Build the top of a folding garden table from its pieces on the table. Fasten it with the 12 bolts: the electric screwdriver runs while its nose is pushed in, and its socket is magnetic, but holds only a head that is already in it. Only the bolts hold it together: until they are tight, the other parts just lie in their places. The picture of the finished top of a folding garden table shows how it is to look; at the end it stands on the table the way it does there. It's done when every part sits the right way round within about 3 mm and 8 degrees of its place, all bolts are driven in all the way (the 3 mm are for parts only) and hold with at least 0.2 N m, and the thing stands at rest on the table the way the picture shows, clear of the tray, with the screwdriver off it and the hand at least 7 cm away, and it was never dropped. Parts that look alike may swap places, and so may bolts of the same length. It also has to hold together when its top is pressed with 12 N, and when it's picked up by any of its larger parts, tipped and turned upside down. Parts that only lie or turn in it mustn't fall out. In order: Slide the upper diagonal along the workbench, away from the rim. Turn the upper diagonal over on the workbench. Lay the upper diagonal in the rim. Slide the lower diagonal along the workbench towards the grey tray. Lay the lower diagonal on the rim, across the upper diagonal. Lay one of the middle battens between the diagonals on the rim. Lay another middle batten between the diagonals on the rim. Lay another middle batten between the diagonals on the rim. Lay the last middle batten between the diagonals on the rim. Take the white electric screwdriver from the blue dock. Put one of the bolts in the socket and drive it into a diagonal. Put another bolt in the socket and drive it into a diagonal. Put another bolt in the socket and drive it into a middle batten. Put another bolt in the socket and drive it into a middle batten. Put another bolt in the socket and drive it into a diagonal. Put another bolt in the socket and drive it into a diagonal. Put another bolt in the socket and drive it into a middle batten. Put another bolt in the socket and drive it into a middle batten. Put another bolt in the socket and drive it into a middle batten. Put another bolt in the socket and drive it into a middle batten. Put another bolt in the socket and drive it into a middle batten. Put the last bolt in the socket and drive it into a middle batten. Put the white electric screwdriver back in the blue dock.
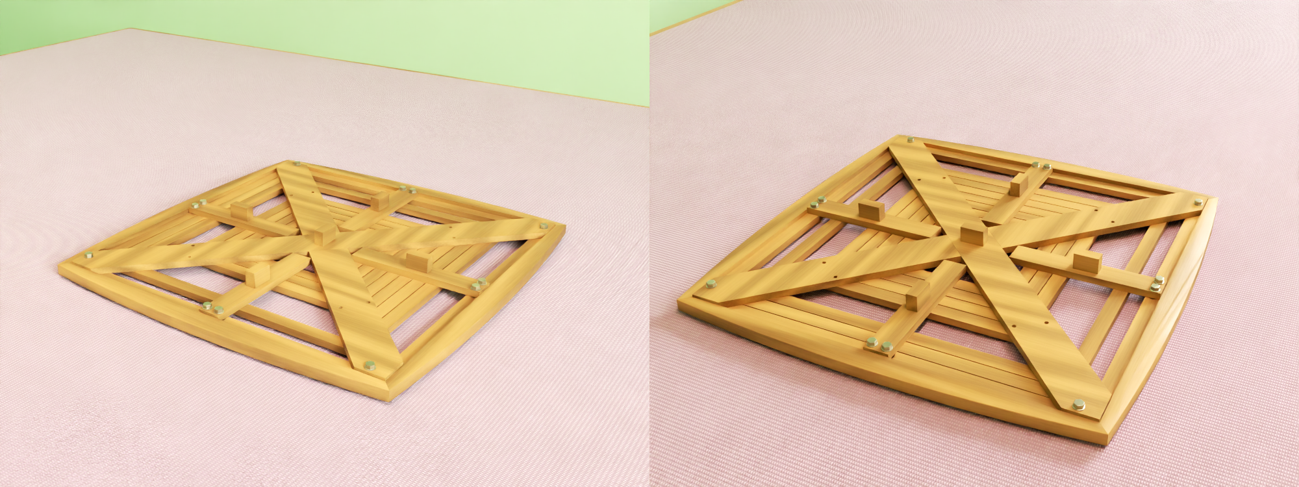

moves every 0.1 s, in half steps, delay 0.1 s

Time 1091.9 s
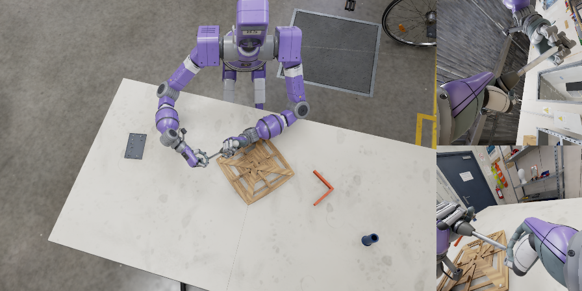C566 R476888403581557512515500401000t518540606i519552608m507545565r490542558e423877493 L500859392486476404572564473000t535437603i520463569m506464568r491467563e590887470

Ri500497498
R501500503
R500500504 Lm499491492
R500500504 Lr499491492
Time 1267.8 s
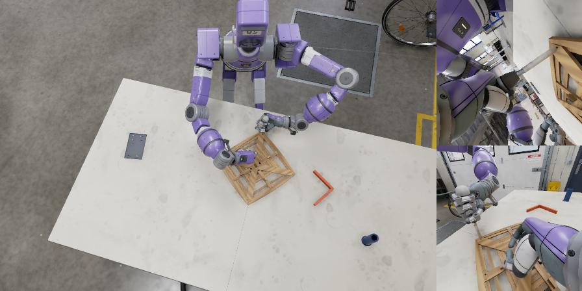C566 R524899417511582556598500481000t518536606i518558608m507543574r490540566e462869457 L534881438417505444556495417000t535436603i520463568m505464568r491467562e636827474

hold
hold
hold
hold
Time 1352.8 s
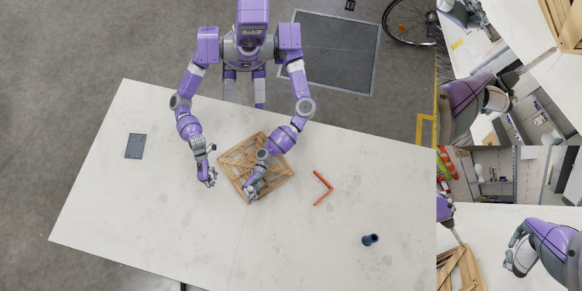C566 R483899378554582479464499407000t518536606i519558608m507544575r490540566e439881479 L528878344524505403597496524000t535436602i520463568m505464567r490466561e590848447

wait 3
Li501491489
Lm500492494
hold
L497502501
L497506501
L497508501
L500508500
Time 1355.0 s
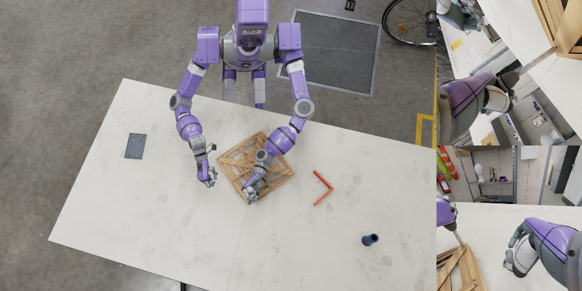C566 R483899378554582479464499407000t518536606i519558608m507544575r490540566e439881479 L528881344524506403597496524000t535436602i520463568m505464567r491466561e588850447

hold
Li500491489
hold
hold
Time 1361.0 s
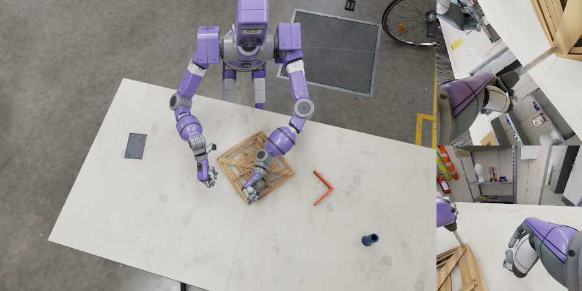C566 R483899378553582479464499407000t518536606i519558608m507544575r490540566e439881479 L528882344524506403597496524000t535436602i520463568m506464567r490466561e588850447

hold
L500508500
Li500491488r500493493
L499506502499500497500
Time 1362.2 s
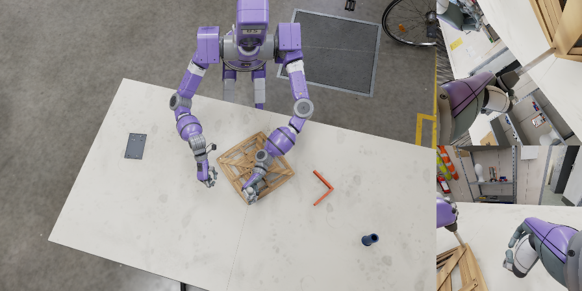C566 R483899378554582479464499407000t518536606i519558608m507544575r490540566e439881479 L528882344525506403597495524000t535436602i520463568m506464567r491466561e588850447

hold
hold
hold
Lm500492493
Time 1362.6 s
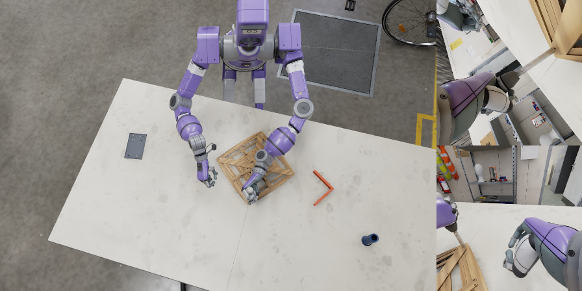C566 R483899378554582479464499407000t518536606i519558608m507544575r490540566e439881479 L528882344525506403597495524000t535436602i520463568m506464567r491466561e588850448

hold
Le494610541
Li502491488
L509508500
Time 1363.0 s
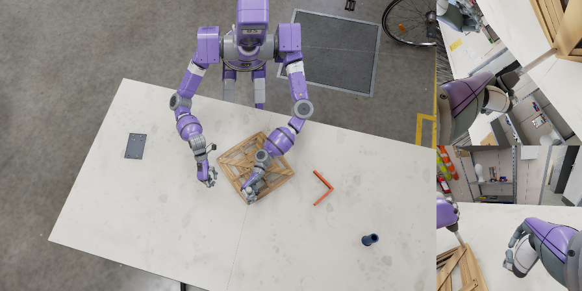C566 R483899378553582479464499407000t518536606i519558608m507544575r490540566e439881479 L527882344524506403597494524000t535436602i520463567m506464567r491466560e587860451

L508508502
Lr499492494
Lm500491495
hold
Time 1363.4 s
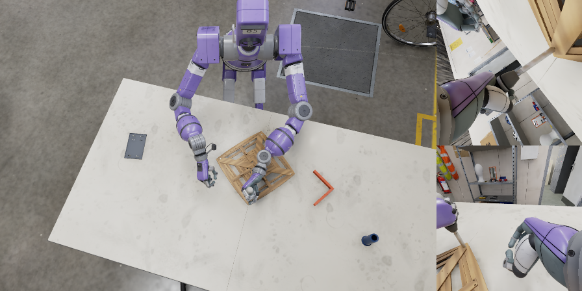C566 R483899378554582479464499407000t518536606i519558608m507544575r490540566e439881479 L528882344525506403597495524000t535436602i520463567m506464566r491466560e587864452

Li501491490
L499508502
hold
L502508501
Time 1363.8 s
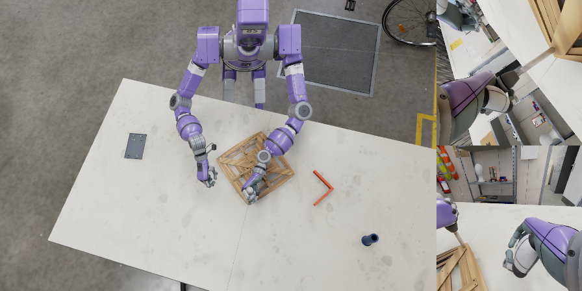C566 R483899378553582479464499407000t518536606i519558608m507544575r490540566e439881479 L528883344525506403597495525000t535436602i520462567m506464567r491466560e587864453

L502508501r499492494
Li500491489
Lm499491495
hold
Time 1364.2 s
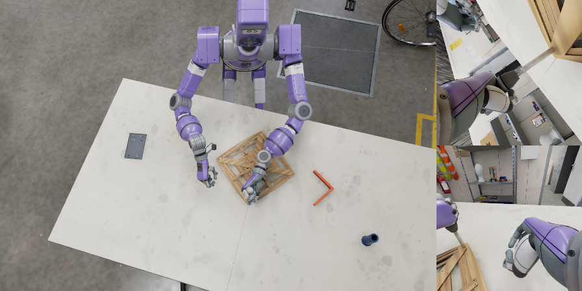C566 R483899378554582479464499407000t518536606i519558608m507544575r490540566e439881479 L528883344525506403597495524000t535436602i520462567m505464567r490466560e587864453

L502508501
hold
L502508501
hold
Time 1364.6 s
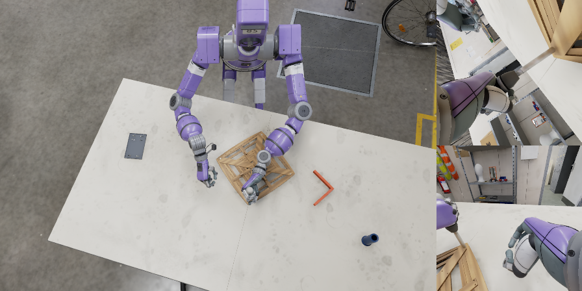C566 R483899378554582479464499407000t518536606i519558608m507544575r490540566e439881479 L528883344525506403597496525000t535436602i520462567m505463567r490466561e587864453

L502508501
Li501491490
L502508501m500492495
hold
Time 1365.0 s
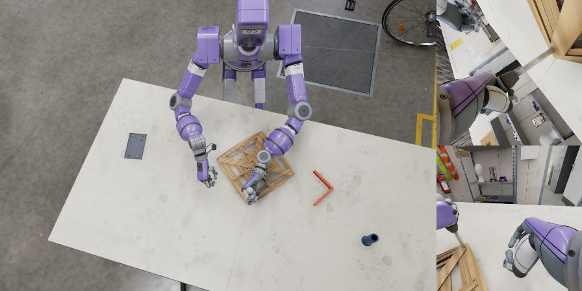C566 R483899378554582479464499407000t518536606i519558608m507544575r490540566e439881479 L528883344525506403597496525000t535436602i520462567m505463567r490466561e587864453

L502508501m501492495r500492494
hold
hold
L502508501
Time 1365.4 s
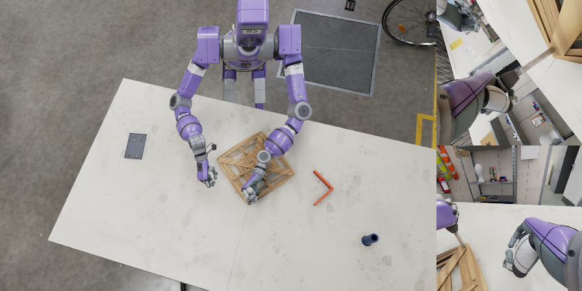C566 R483899378554582479464499407000t518536606i519558608m507544575r490540566e439881479 L528883344525506403597496525000t535436602i520462567m506464566r491466560e586864453

Li502491490
hold
hold
hold
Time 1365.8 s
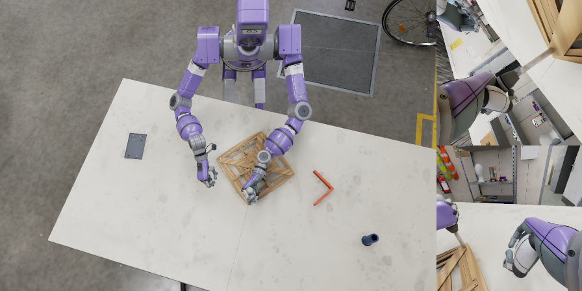C566 R483899378554582479464499407000t518536606i519558608m507544575r490540566e439881479 L528883344525506403597495525000t535436602i520462567m506463567r491466561e587864453

hold
Lm499492495
Li501492489
hold
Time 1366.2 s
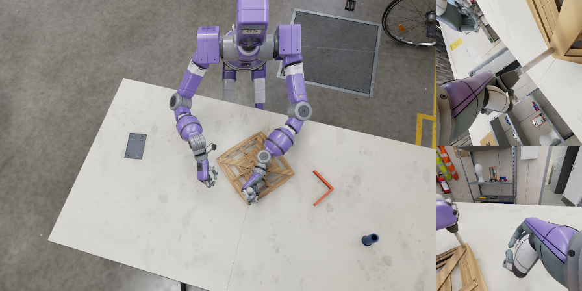C566 R483899378554582479464499407000t518536606i519558608m507544575r490540566e439881479 L528883344525506403597495524000t535436602i520462567m505463567r491466561e587864453

hold
hold
Li500491489r499492494e471566533
hold
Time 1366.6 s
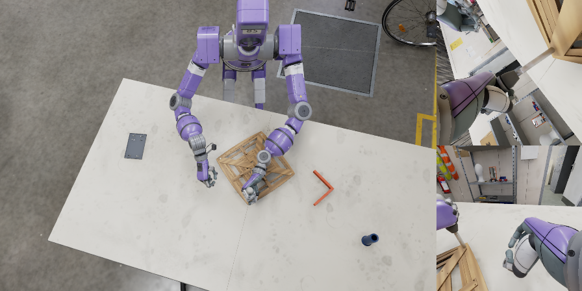C566 R483899378553582479464499407000t518536606i519558608m507544575r490540566e439881479 L528883344525506403597495524000t535436602i520462567m505463567r491465561e585868454

hold
Lm500492495
Li501491490
hold
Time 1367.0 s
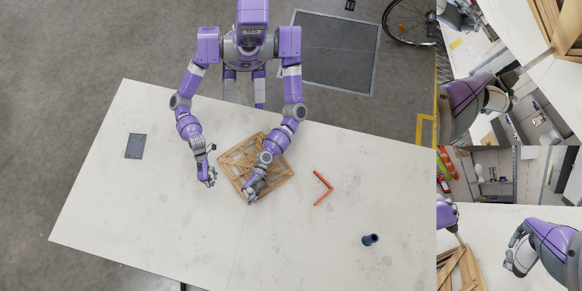C566 R483899378554582479464499407000t518536606i519558608m507544575r490540566e439881479 L528883344525506403597496525000t535436602i520462567m505463567r490465561e583872457

hold
hold
hold
hold
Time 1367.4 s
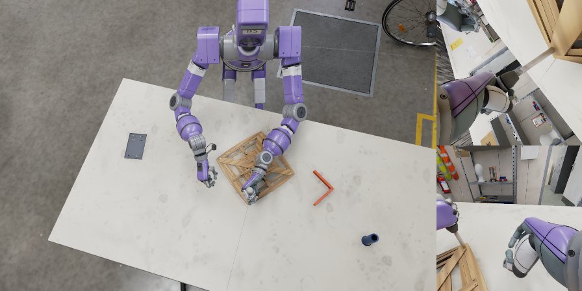C566 R483899378553582479464499407000t518536606i519558608m507544575r490540566e439881479 L528883344525506403597496524000t535436602i520462567m505463567r490465561e583872457

R495500502502502501500 L502506501m501492495
R484498510502508501500 L502502501
R468496520501516503500 L509498500500500504500
R451498534502526505500 L525502494505500518500
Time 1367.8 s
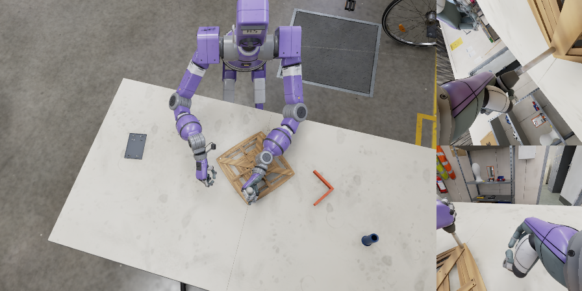C566 R481898380552582478461500408000t518536606i519558608m507544575r490540566e438881479 L528883344525506403597496524000t535436602i520462567m506463567r490465561e583872456

R439500544501534507500 L539510492508500530500
R437504550503536508500 L544514492507500537500
R434506550504536506500 L544516492506500538500
R430506549506538507500 L544518492506500538500m499492495r499493493
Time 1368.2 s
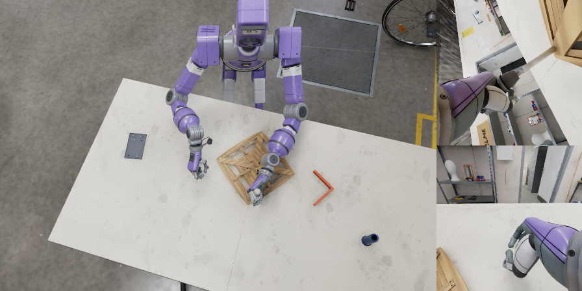C566 R466899389541585466438499422000t518536606i519558608m507544575r490540566e432884490 L536886342522517404595519525000t535436602i520462567m506463567r490465561e584877460

R428508550506540507500e475500539 L538518494507500532500
R427510552506540507500 L524510496504500520500
R427510552506538505500 L510498498501500507500i502491490
R429510551508538506500 L499488502501502503500
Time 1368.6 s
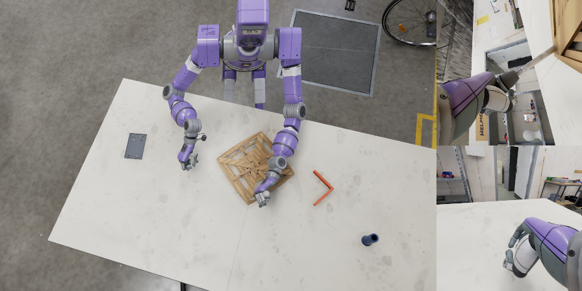C566 R451900400527588460419498442000t518536606i519558608m507544575r490540566e428885498 L542888341519523405591533526000t535436602i520462567m505464566r490466560e584879461

R431510547508538506500 L499480502
R431510547509538504500 L501472498500500500500r500492494
R431508547509538504500 L501466498m500491496
R429506546507538503500e486494520 L500472500
